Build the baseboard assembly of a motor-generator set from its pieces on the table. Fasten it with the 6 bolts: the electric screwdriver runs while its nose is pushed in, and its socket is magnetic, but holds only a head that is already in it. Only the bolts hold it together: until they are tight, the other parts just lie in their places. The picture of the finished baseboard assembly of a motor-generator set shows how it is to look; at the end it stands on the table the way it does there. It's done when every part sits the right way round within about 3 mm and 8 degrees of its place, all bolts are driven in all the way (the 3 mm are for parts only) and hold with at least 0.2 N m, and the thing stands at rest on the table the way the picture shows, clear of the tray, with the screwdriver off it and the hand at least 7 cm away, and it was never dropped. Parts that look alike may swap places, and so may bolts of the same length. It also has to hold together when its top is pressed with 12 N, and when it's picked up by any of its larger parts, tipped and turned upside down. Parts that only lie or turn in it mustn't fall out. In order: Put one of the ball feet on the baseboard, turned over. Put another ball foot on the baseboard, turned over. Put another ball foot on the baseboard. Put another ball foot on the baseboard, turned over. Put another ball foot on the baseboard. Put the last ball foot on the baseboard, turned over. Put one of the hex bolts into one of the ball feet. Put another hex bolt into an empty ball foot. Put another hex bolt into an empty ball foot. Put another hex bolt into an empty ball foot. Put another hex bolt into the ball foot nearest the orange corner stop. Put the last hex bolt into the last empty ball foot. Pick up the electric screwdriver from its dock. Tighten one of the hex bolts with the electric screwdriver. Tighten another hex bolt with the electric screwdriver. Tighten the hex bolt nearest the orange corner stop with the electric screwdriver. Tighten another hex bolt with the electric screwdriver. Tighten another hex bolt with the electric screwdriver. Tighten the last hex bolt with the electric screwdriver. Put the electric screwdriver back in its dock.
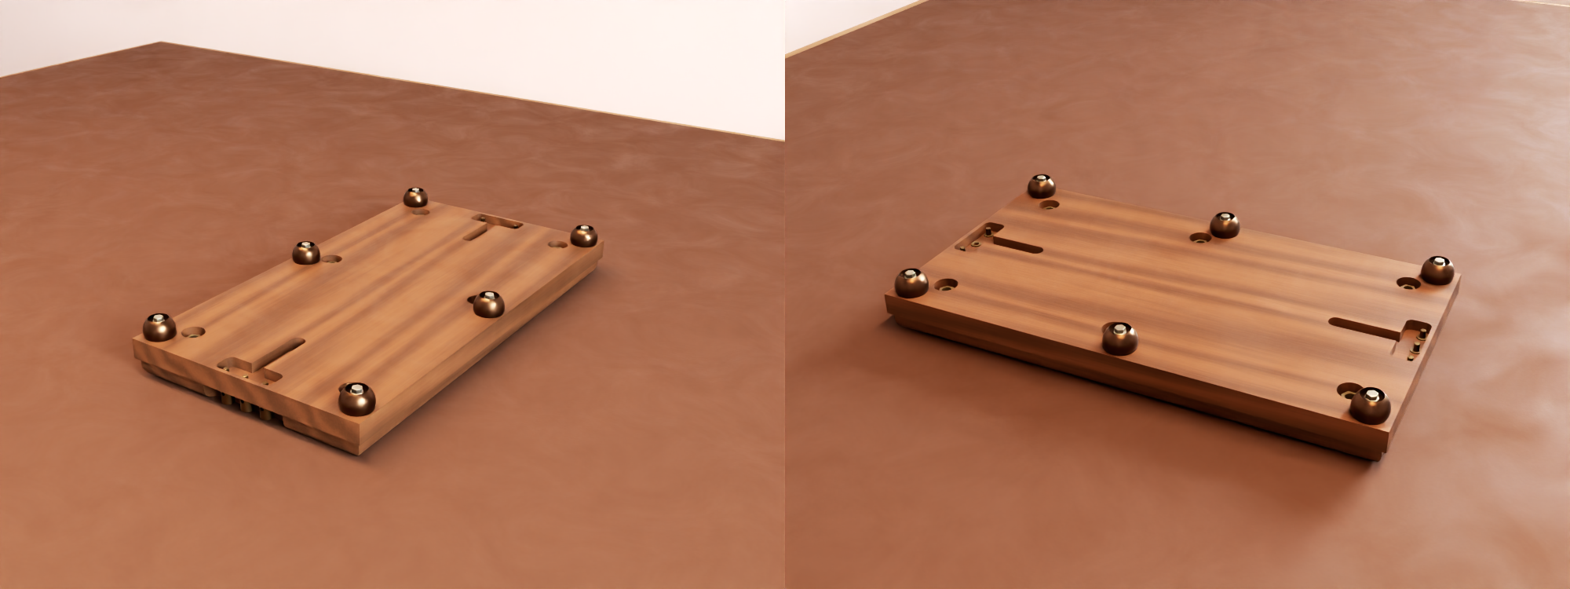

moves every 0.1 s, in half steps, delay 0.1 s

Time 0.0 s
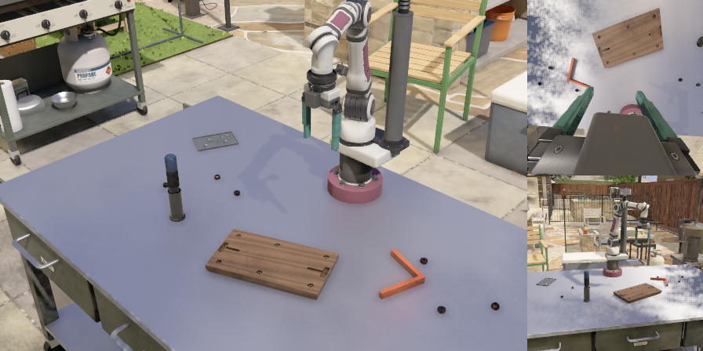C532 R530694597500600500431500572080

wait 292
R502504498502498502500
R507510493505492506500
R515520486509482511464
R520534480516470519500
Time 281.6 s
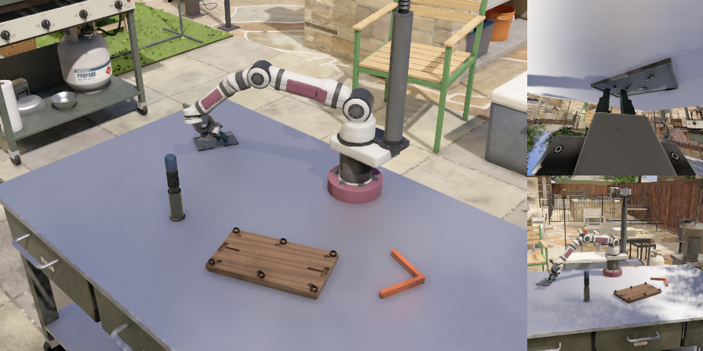C532 R456775758530569566409500541018

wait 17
R500500500500500500494
R502502502500502500500
R503504508
R503506510500502500500
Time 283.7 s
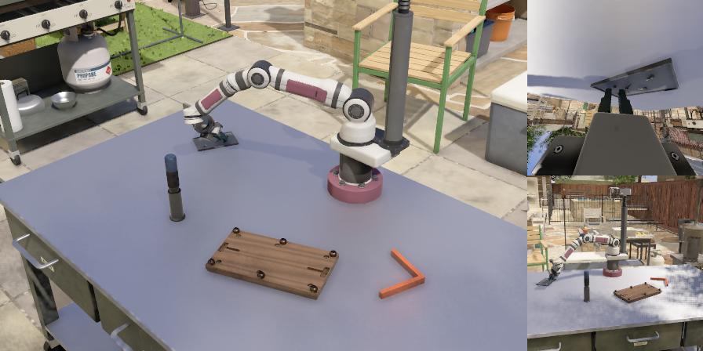C532 R456776758530569565409500542012

R505506508500502500500
R505506506500502500500
R502506504
R500506502
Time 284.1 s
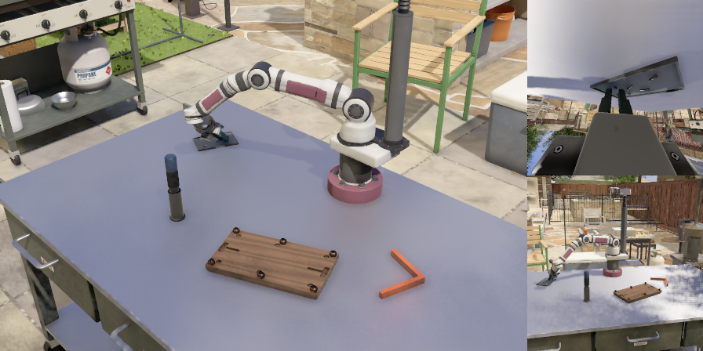C532 R457777760531569565410500543012

R500506502
R502504502
R502504500
R500506500
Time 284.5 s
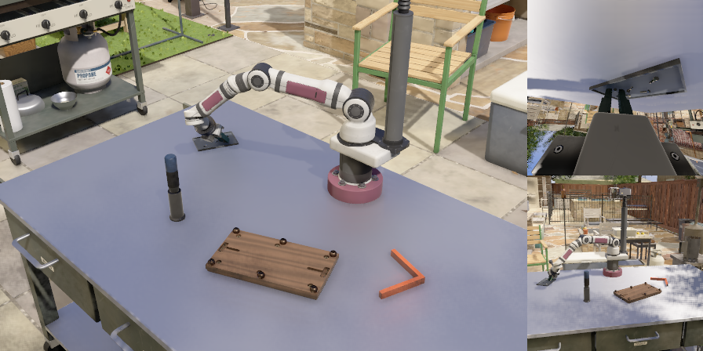C532 R458778760531569565410500543012

R500506500
R500500500
hold
R500500500
hold
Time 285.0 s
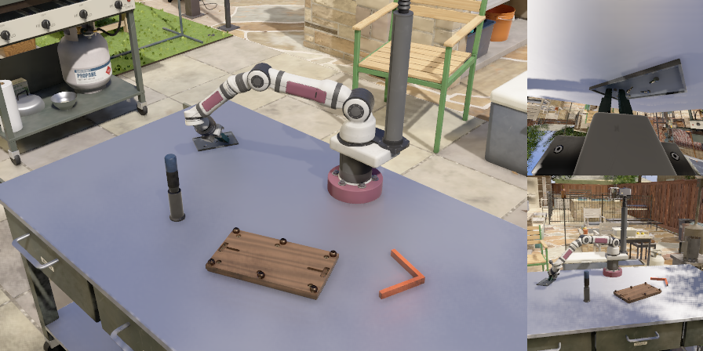C532 R458778760531569565410500543012

hold
hold
R500500500500500500488
hold
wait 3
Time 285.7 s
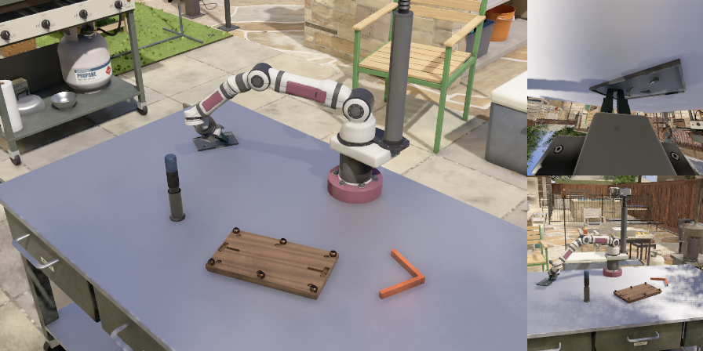C532 R458778760531569565410500543006

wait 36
R500496498
R500490496
R499482488498500500500
R496474476494498501500
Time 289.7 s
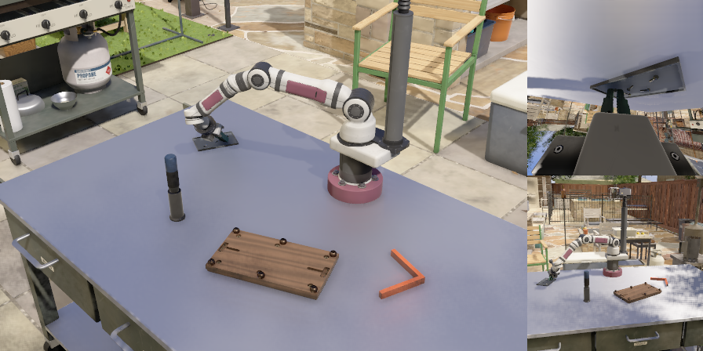C532 R457776759531570565410500543006

R490470461488494499500
R486470441482492498500
R484474421476490496500
R482478403470488497500
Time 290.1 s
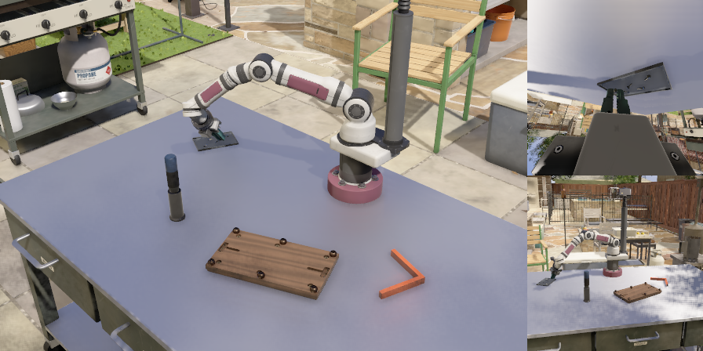C532 R455770746527577557407506536006

R482482393468484497500
R483486387466484499500
R487488389464484500500
R492488396466482497500
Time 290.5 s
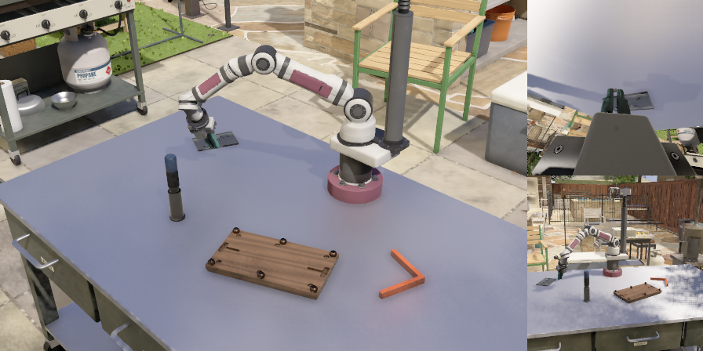C532 R451766723522589541403514522006

R496490398466482497500
R500492394466482499500
R503492387464482500500
R507490383464482498500
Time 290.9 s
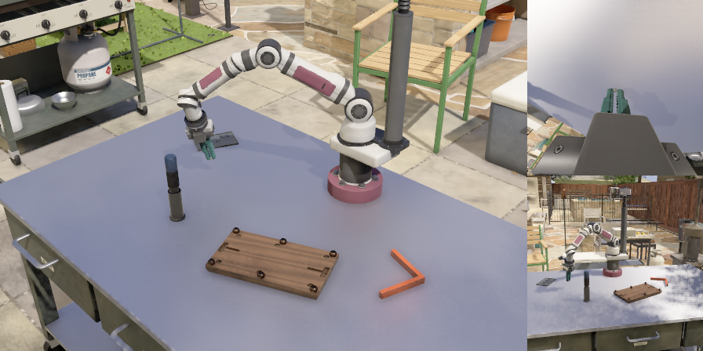C532 R451764700518596521402518504006

R508490381464482498500
R511494384462480498500
R515494386462480498500
R521496385464482498500
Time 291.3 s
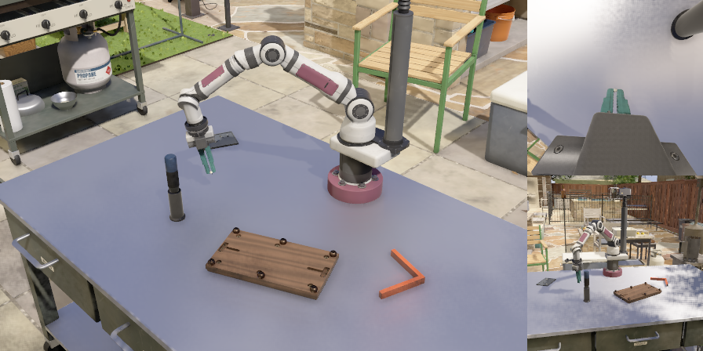C532 R453762675518598498403518485006

R525496389464482500500
R526498397464484500500
R528500401466484497500
R534498400466484497500
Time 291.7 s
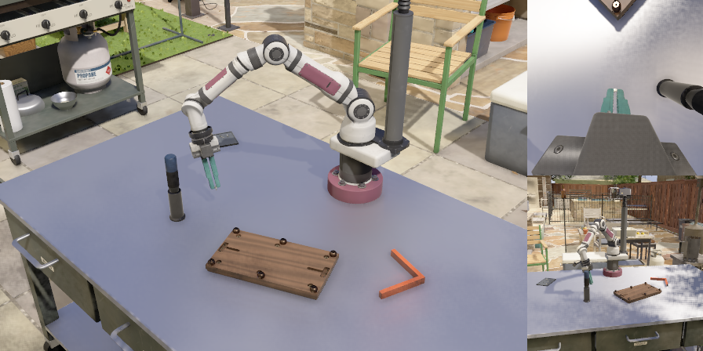C532 R459762652520595477406512468006

R540498396466484497500
R542500395465486495500
R543506401467488495500
R540508416472490497500
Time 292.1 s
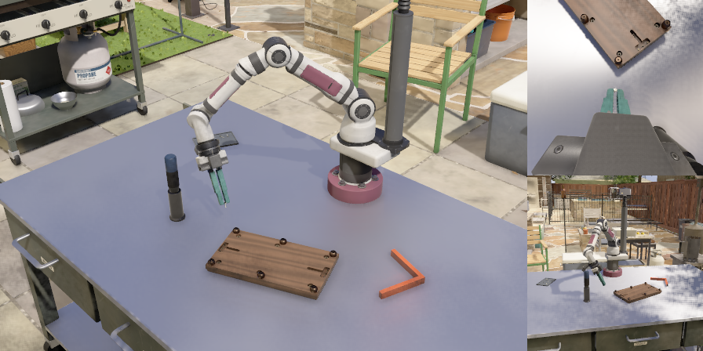C532 R467762630526587458410506456006

R534512434478492498500
R523516449484496498500
R515518466490498499500
R506514483494498501500
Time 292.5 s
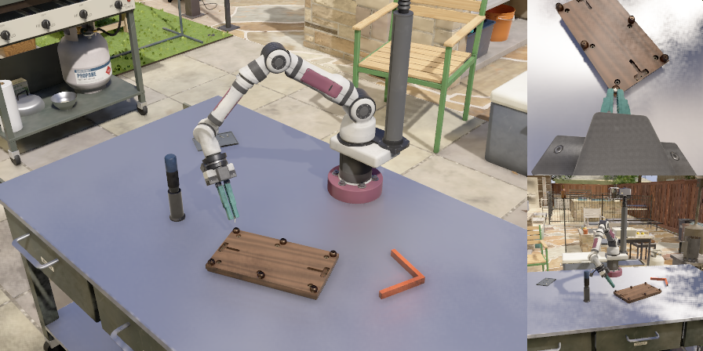C532 R473765618529581449412501452006

R502510496
hold
hold
hold
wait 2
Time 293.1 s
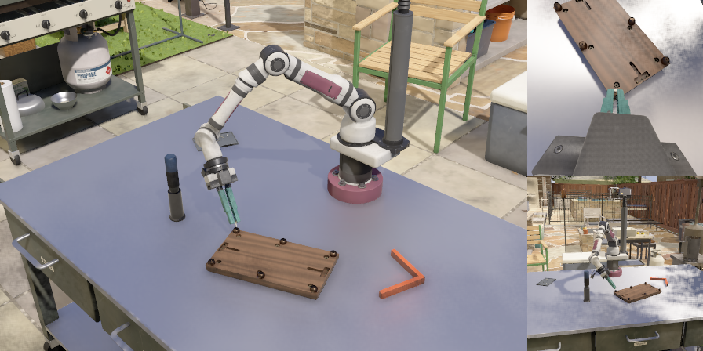C532 R473767618529580448413500452006

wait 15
R500502498498500502500
R500506496497500506500
hold
hold
hold
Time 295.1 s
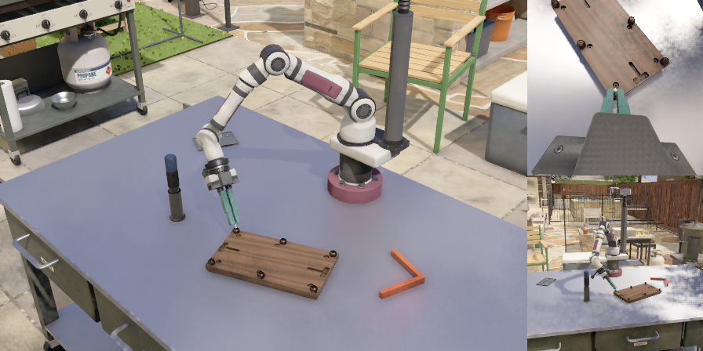C532 R473768617527580447413497452006

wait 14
R500504500
R500506500
R500506500
R500504500
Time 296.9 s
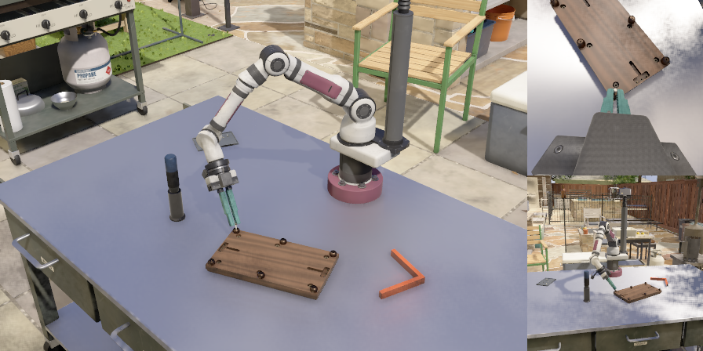C532 R473769617527580447413497451006

R500504498
R500506498
R502506500
R502508500
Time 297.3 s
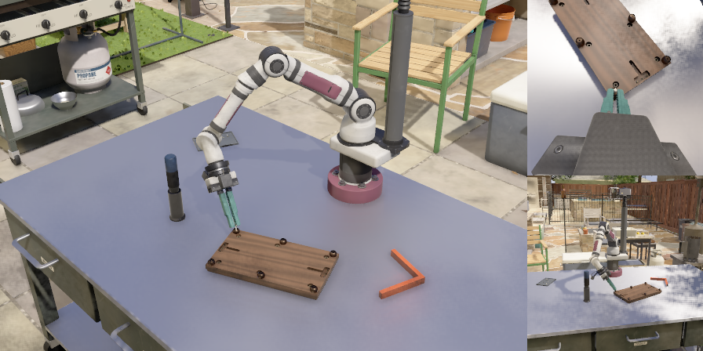C532 R473770617527580447413497452006

hold
R500504500
hold
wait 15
R500502502502500500500
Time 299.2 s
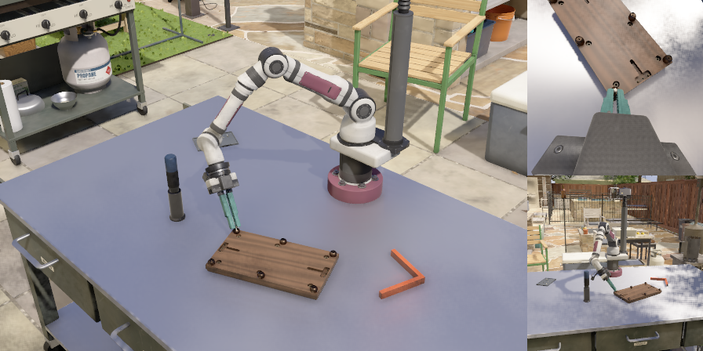C532 R473770617527580447413497452006

R498502502506500501500
hold
R500502502
hold
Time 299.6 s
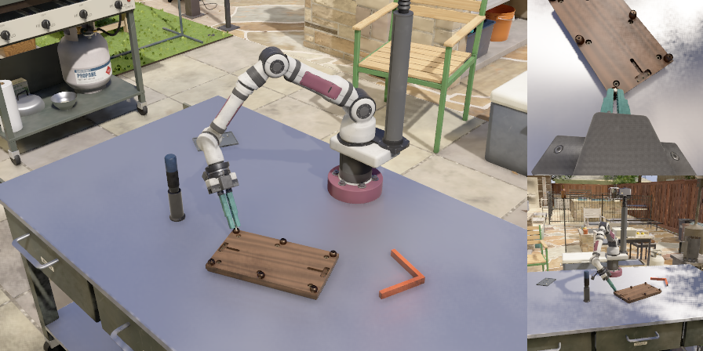C532 R473770617526582449413498452006

hold
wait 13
R500502500500500500516
hold
hold
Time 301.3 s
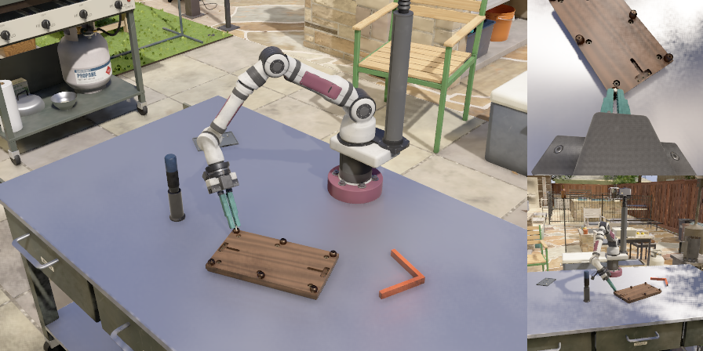C532 R473771618526582449413498452016

hold
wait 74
R500498500
R500492500
R498488502502502498496
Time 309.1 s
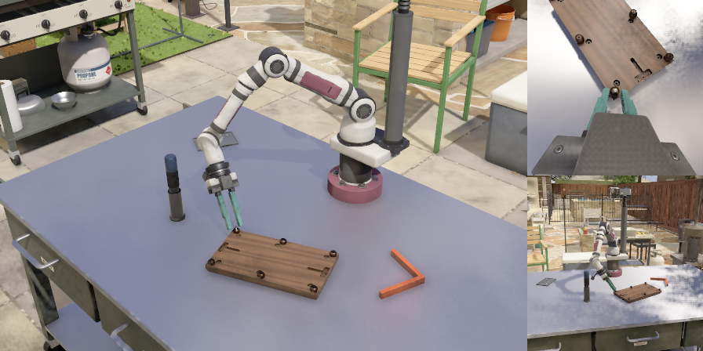C532 R473770618526582449413498452022

R491482511503510494500
R486480523505520489500
R480480538506536483500
R473484553510548475500
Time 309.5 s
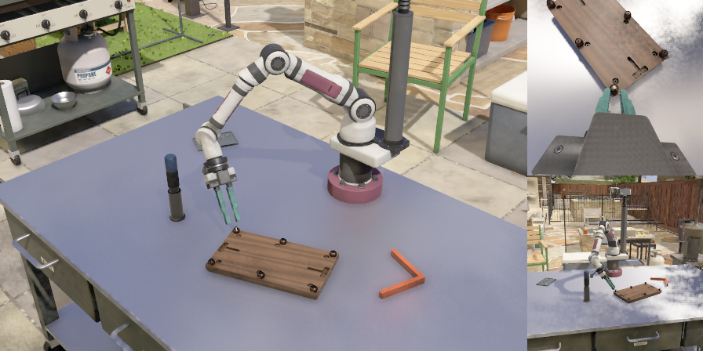C532 R471766621525582448408504462018

R468488563511556469500
R464492568511560467500
R465496574511564467500
R468496580513566465500
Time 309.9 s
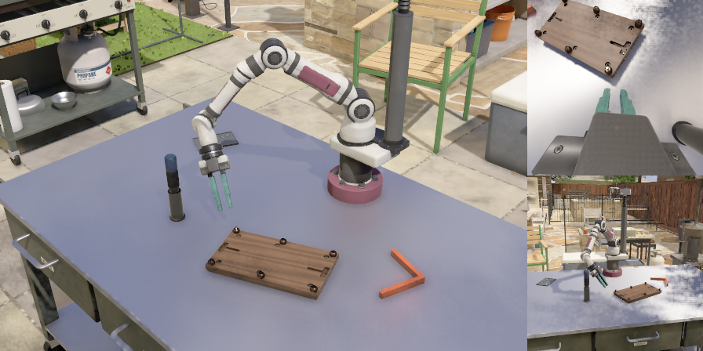C532 R464764635521580444404528505018

R466496584510568463500
R466498586508568463500
R468500586508564463500
R468500584509562465500
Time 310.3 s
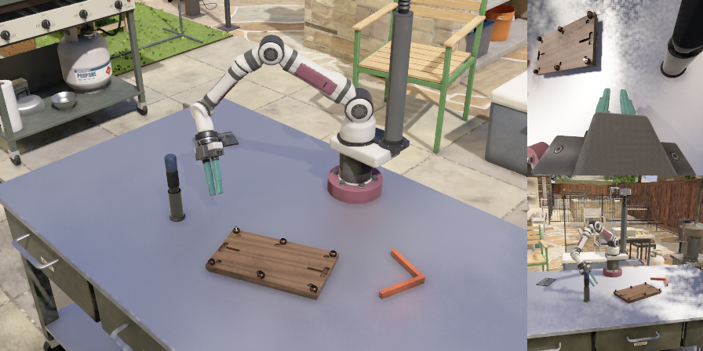C532 R457763654514579440430551551018

R470502585507564465500
R473502589504566463500
R477502589504564463500
R481504588505564465500
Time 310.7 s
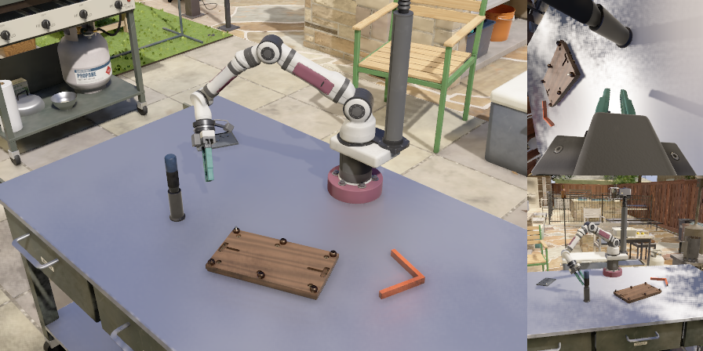C532 R450763673506578438478561576018

R483508592503566466500
R485510596500566464500
R487508596500568464500
R485506596500568464500
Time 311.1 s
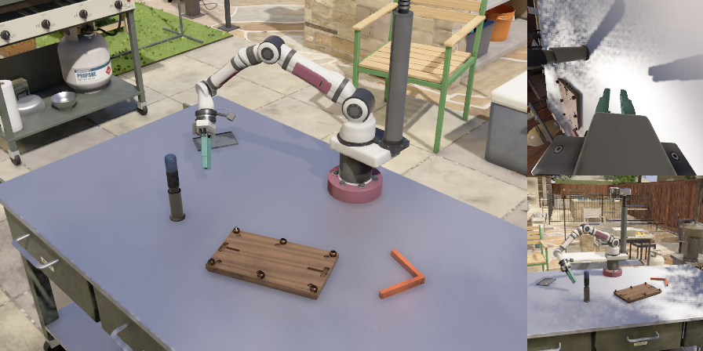C532 R447764693498578438533559573018

R487508594499566466500
R491510593497564468500
R494512601497566466500
R497512609497568466500
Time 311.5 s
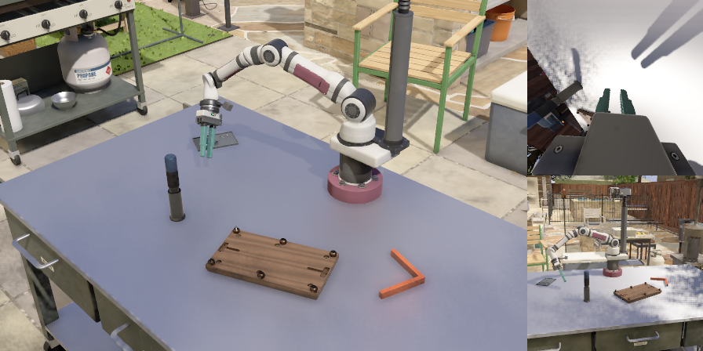C532 R445766714488579440578545544018

R501512612495570468500
R507512612493570469500
R512514603493568471500
R513518595493566473500
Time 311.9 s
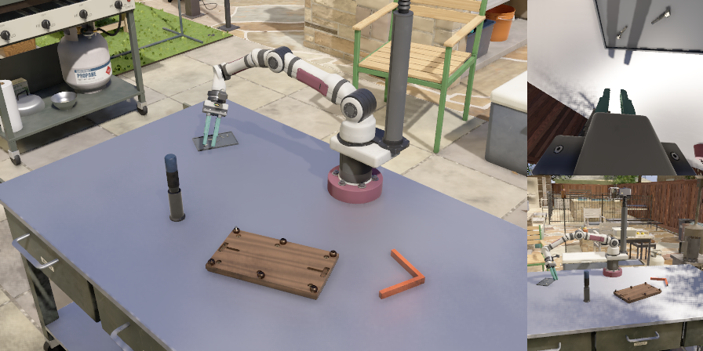C532 R446768738478580444597523495018

R515520593493564475500
R515520591494560478500
R515520573496548484500
R513522551497534488500
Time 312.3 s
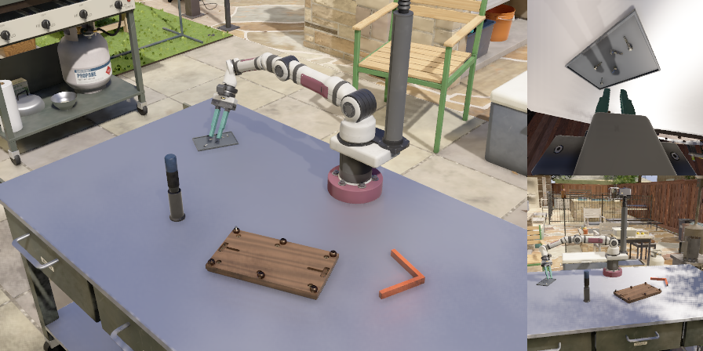C532 R450772757469582452587504451018

R507518529499520494500
R501512514500510498500
R498506504
hold
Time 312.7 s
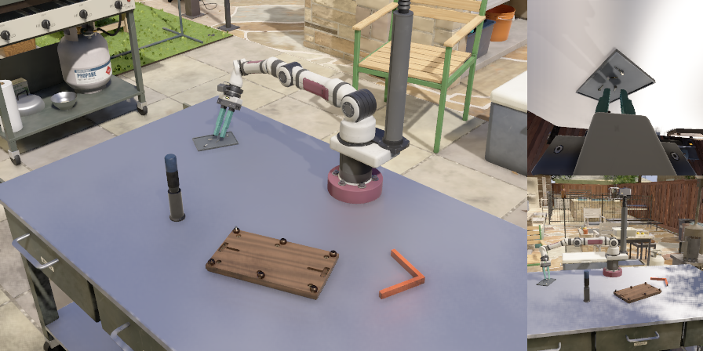C532 R452776763466583455580499440018

hold
R500500500
hold
hold
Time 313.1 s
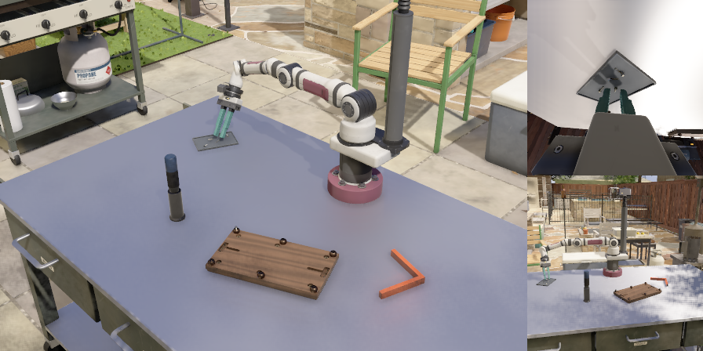C532 R452776762466583455580500440018

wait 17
R500500500500502500495
R498502496500504500500
R495504490500506500500
R495504490500506500500
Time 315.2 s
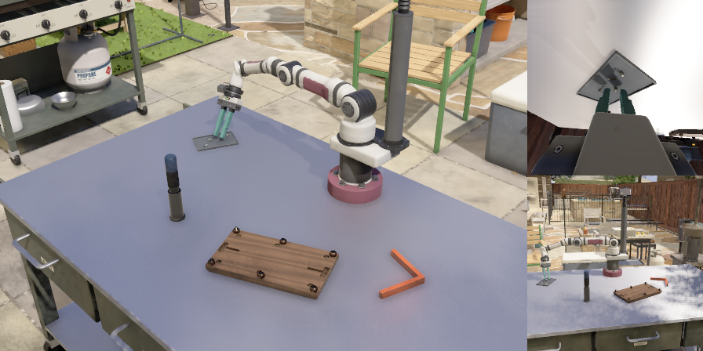C532 R451776762465583455579500438013

R495504492500506500500
R495506494500506500500
R498508498
R500506500
